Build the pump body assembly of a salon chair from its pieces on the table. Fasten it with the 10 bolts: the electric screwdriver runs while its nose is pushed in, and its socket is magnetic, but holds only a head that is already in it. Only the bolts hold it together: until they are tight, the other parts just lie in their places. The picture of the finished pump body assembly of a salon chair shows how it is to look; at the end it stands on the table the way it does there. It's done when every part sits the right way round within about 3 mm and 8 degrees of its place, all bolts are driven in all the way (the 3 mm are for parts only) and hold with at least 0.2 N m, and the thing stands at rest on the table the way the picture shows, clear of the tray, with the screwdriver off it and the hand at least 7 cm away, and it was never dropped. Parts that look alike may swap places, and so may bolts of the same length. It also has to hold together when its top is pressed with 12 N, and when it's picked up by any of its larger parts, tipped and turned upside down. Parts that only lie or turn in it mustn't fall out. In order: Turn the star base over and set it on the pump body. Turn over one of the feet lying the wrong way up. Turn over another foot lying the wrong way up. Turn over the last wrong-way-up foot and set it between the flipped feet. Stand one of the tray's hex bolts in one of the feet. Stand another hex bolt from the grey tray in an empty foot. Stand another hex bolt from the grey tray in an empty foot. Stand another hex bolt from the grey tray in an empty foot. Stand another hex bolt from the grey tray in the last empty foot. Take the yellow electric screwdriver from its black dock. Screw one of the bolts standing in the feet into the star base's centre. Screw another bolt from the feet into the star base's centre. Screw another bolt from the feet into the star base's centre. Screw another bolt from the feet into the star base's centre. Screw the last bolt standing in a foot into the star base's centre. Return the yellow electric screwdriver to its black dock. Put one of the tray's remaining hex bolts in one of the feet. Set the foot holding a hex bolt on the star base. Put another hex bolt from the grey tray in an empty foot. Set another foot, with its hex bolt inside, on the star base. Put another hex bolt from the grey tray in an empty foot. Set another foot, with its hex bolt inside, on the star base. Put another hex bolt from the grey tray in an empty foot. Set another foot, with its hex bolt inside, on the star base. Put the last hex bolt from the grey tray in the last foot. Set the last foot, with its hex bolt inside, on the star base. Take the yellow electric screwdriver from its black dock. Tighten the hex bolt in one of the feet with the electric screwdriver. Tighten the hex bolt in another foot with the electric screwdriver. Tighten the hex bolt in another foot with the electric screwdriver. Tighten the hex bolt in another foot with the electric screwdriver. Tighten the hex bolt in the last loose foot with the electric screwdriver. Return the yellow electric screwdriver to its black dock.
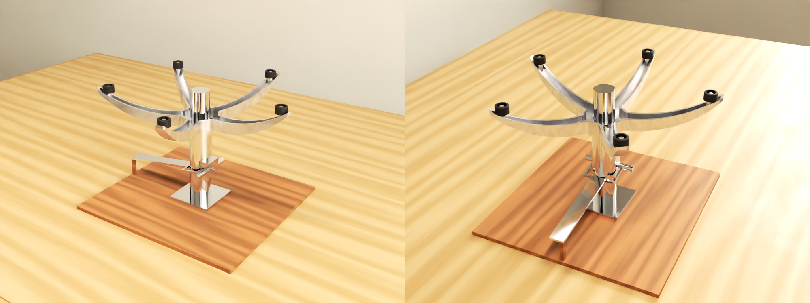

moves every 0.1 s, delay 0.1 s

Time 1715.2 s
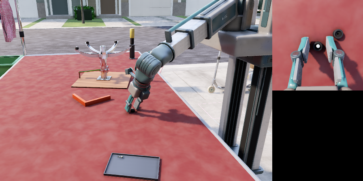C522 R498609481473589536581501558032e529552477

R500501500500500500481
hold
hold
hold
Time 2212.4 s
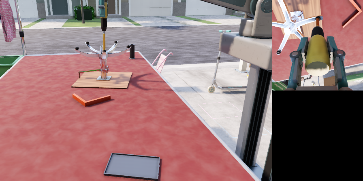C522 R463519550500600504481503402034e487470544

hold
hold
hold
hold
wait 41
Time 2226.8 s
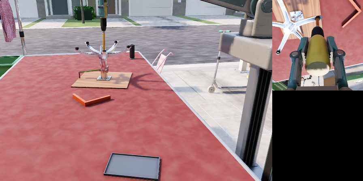C522 R463519549500600504481504402034e486470544

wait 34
R500500500
hold
hold
hold
R500499499
hold
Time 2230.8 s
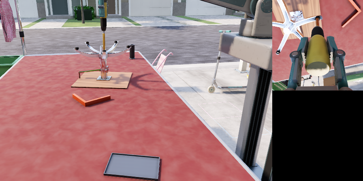C522 R463519549500600503481503402034e487470544

hold
R500500500
hold
hold
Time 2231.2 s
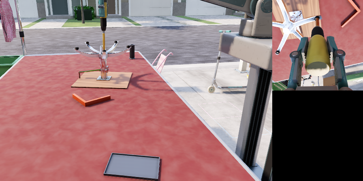C522 R463519549500600503481503402034e487470544

hold
hold
hold
hold
hold
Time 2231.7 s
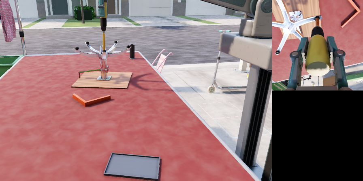C522 R463519549500600503481503402034e487470544

hold
hold
hold
hold
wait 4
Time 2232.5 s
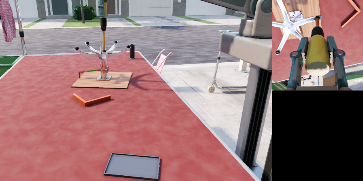C522 R463519549500600503481503402034e487470544

hold
hold
hold
hold
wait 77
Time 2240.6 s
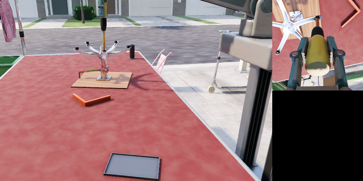C522 R463519549500600503481503402034e487470544

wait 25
R500499500
hold
R500498500
hold
R500497500
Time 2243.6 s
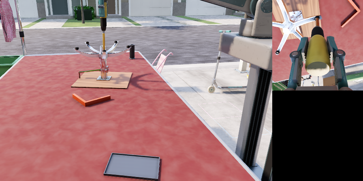C522 R463519549499600502481502402034e487470544

R500496500
R500494499
R500491499
R500488500
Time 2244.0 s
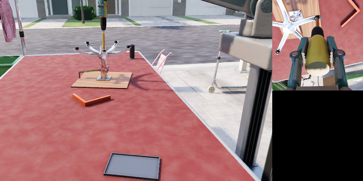C522 R463518549499600502481502402034e487469544

R500486500
R500486500
R500489500
R501491500
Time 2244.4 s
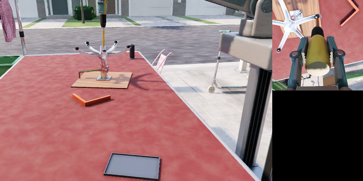C522 R463514549499600502481502402034e487466544

hold
hold
R500498500
hold
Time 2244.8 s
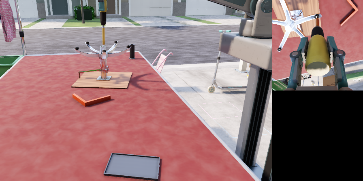C522 R463512549499600502481502402034e487464544

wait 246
R499502500499500500500
R495508501497500499500
R494512500
R493514498
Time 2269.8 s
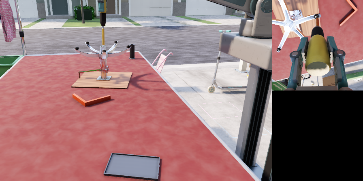C522 R462514549500600501481501402034e486465545

R496512497
R498509497
hold
R500502500
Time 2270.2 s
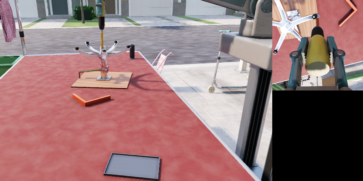C522 R461518549500600500481500402034e484469545

hold
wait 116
R501500500
R501502501
R501503501
